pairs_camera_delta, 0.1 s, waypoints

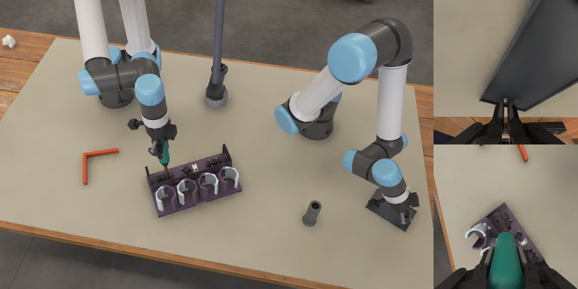R -174 13 1271, 2 59 81, 27 -78 56, 36. L 642 241 1334, 52 58 63, 19 -79 58, 5. Camera 2011, 0 -59 -81

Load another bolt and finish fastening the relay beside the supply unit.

R: position x=+0 y=+1 z=-1 rotation rx=+0.2 ry=-0.4 rz=+0.4 grip=-9 | L: position x=-3 y=+1 z=+0 rotation rx=+0.4 ry=-0.3 rz=+0.2 grip=+2
